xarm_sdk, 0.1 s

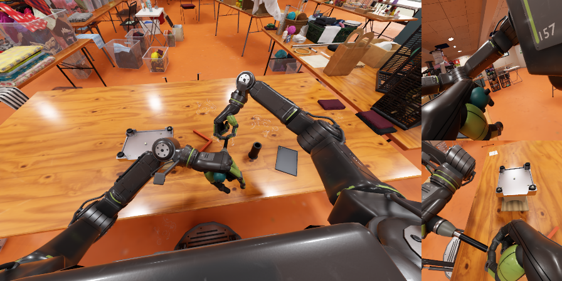R 423 -120 178, -70 -10 -70, 16 94 -30, 0, tips 18 41 106, 19 54 108, 7 46 63, -10 43 56, -21 41 51. L 230 -96 208, -47 -52 -71, 6 78 -62, 20, tips 15 -23 124, 15 -71 125, 6 -43 74, -9 -37 71, -21 -33 68. Base. Head -8 52. Camera 98 -11 608, 61 -8 -79, -14 -99 0
right.set_servo_cartesian([422.9, -120.0, 178.1, -156.9, -40.2, 154.8])
right.set_gripper_position(0)
right.move_thumb(18.0, 40.7, 106.0)
right.move_index(19.0, 53.8, 107.7)
right.move_middle(6.8, 45.6, 62.5)
right.move_ring(-9.9, 42.6, 56.1)
right.move_little(-21.5, 41.4, 51.1)
left.set_servo_cartesian([229.9, -96.2, 207.8, -139.0, -19.9, 159.1])
left.set_gripper_position(177)
left.move_thumb(15.1, -22.5, 124.4)
left.move_index(14.8, -71.4, 125.2)
left.move_middle(6.0, -43.5, 74.4)
left.move_ring(-9.3, -36.8, 71.2)
left.move_little(-21.4, -33.3, 68.2)
base.move(0.0, 0.0, 0.0)
head.move(-7.8, 51.8)

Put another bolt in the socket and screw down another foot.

right.set_servo_cartesian([422.5, -119.1, 177.4, -162.0, -39.4, 156.5])
right.move_thumb(18.7, 50.8, 100.8)
right.move_index(21.8, 40.9, 97.7)
right.move_middle(6.8, 45.6, 62.4)
right.move_ring(-10.0, 42.6, 56.6)
right.move_little(-21.9, 42.0, 51.8)
left.set_servo_cartesian([230.2, -96.2, 209.1, -139.4, -19.2, 158.8])
left.set_gripper_position(174)
left.move_thumb(15.1, -22.1, 124.4)
left.move_index(14.7, -71.4, 125.2)
left.move_middle(6.0, -44.5, 72.4)
left.move_ring(-10.3, -41.8, 60.2)
left.move_little(-20.8, -39.3, 52.3)
base.move(0.0, 0.1, 0.0)
